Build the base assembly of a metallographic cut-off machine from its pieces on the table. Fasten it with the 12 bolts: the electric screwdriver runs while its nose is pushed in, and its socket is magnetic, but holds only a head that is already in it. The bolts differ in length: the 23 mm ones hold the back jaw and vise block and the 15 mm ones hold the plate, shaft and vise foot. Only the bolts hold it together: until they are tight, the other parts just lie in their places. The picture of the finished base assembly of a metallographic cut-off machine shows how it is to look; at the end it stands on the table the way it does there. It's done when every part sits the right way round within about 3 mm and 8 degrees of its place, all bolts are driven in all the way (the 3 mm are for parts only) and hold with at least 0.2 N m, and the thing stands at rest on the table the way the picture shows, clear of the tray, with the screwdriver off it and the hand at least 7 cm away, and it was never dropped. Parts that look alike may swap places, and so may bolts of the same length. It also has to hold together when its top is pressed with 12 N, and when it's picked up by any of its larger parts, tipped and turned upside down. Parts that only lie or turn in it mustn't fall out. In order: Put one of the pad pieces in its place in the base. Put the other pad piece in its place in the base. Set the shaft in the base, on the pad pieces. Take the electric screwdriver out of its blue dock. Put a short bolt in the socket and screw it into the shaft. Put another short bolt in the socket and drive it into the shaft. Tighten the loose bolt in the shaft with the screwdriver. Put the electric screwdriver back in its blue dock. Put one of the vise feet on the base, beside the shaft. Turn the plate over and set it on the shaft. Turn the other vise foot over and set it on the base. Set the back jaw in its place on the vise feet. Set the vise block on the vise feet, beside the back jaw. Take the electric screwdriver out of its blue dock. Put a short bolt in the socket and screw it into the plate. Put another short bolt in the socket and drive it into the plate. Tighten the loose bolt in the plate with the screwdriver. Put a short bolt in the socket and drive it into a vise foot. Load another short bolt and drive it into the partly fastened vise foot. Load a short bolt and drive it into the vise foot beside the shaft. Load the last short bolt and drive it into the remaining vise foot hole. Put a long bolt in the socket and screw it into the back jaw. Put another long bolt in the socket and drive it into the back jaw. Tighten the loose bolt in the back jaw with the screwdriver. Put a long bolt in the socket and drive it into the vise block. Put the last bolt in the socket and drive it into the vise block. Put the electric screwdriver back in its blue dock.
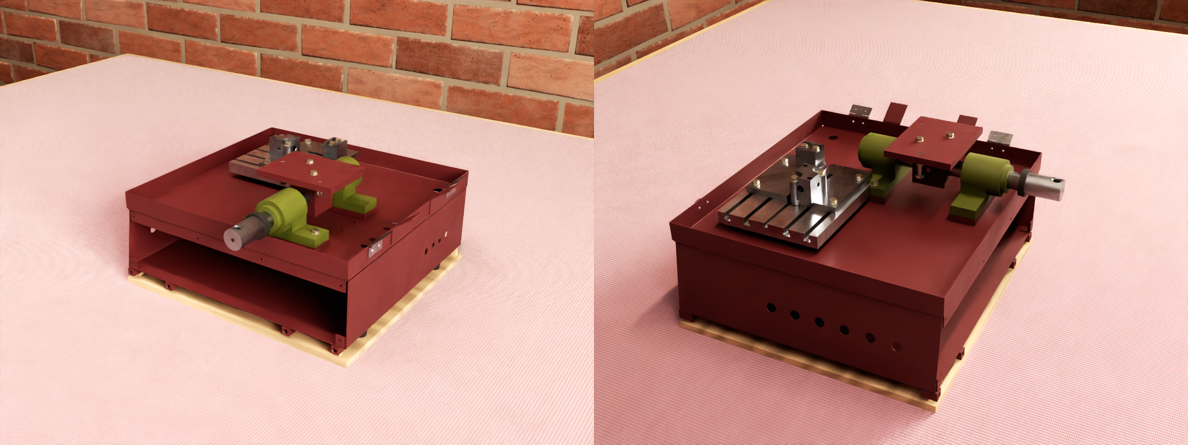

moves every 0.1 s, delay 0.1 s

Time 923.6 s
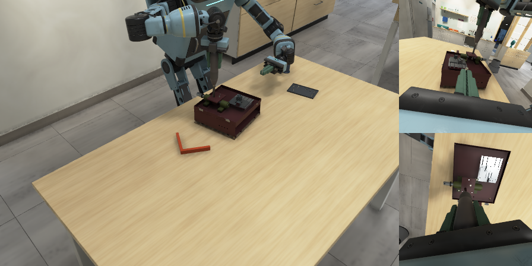C539 R513685594500600500596500473036e437637587 L575716635428508431430499572002e607706750

hold
hold
hold
hold
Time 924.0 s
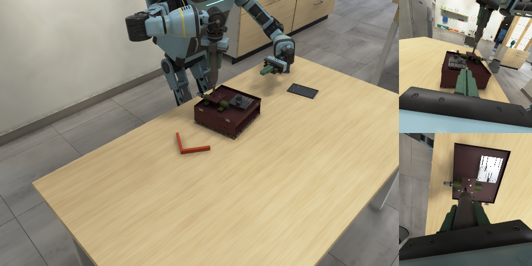C539 R513685594500600500596500473036e437637587 L575716635428508431430499572002e607706750

hold
hold
hold
hold
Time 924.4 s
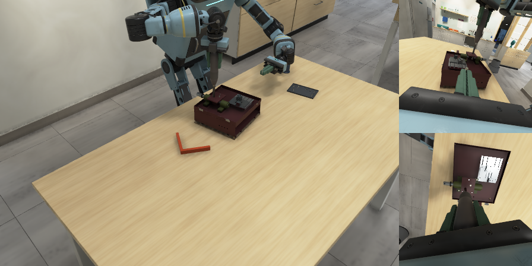C539 R513685594500600500596500473036e437637587 L575716635428508431430499572002e607706750

hold
hold
R500501500
R502494500
